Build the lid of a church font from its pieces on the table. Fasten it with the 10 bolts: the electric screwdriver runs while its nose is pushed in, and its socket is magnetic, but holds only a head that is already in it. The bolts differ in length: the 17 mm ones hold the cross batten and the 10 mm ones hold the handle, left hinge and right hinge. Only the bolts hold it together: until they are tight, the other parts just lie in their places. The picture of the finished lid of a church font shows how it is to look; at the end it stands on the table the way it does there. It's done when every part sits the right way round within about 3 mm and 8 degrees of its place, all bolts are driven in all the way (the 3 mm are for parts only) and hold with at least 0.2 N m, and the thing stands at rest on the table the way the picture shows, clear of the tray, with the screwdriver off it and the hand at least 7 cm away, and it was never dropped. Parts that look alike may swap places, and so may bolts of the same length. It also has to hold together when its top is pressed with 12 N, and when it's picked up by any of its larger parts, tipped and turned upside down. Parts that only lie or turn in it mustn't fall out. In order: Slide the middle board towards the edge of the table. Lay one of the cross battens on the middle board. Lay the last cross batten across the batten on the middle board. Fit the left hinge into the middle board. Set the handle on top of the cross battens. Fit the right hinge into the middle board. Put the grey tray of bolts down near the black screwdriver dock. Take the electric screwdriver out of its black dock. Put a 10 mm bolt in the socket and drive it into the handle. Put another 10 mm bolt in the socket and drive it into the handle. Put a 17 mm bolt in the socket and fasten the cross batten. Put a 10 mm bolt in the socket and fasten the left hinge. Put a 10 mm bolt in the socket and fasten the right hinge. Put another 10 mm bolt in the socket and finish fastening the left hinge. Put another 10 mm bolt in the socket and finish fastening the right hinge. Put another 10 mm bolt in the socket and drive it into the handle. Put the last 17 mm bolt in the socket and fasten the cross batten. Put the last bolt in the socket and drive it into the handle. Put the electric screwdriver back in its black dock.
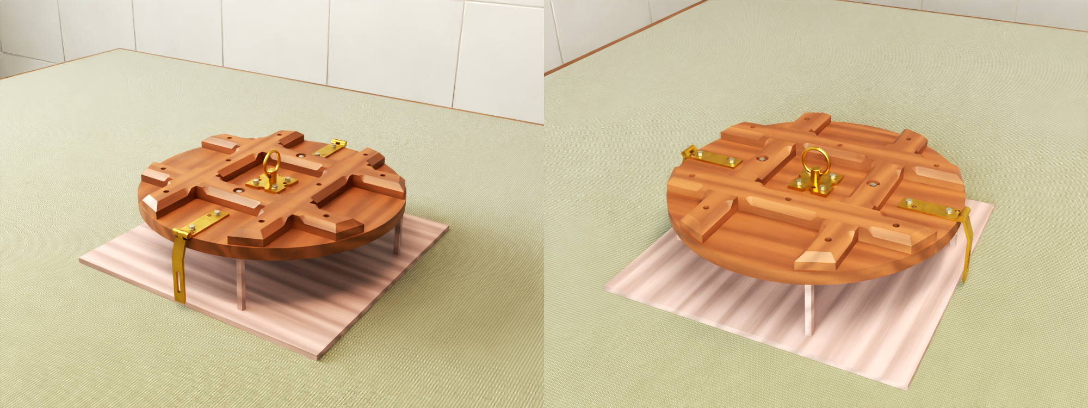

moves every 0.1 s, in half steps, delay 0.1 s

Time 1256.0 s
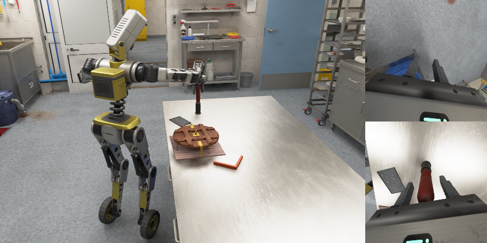C525 R525690787500600500581500558067e512635716 L383701838513594531538466586035e317653778

R500500500500500500460
R499500502500500500469
hold
R500496500
R500488500
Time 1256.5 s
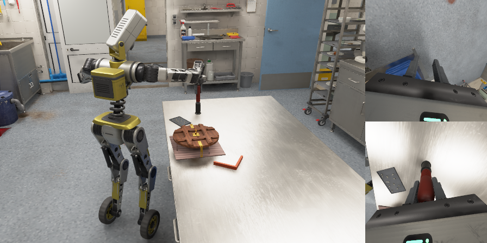C525 R525690787500600500581500558031e512635716 L383701838513594531538466586035e317653778

R500470500
R499450502
R499432502e507466500
R500420500
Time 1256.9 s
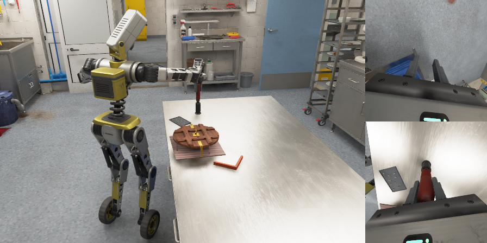C525 R525683787500600500581500558031e513631716 L383701838513594531538466586035e317653778

R501412498
R501410498
R501430498
R501454498
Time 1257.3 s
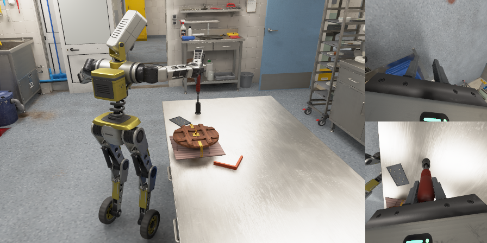C525 R525665787500600500581500558031e513623717 L383700838513594532538466586035e317653779

R500478500
hold
R500498500
hold
